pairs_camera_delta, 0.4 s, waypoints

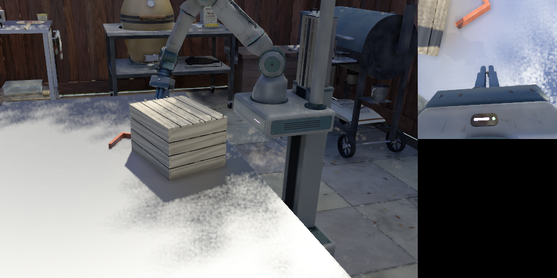R -232 -162 1884, -22 98 -1, -81 -18 56, 6. Base. Camera 662, 2 -93 -37

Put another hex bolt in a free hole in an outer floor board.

position x=-11 y=-10 z=-107 rotation rx=-17.5 ry=-19.4 rz=+0.7 grip=-6 | base forward=+0 left=+0 turn_left=+0.0
